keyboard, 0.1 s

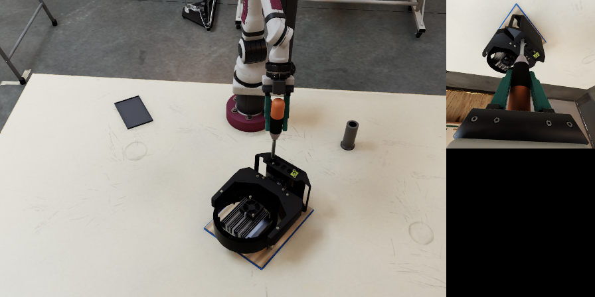R 140 982 993, -1 89 -46, 100 1 0, 35. Camera 1267, 0 73 68, 100 0 0

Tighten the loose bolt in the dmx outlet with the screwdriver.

> f1 x35
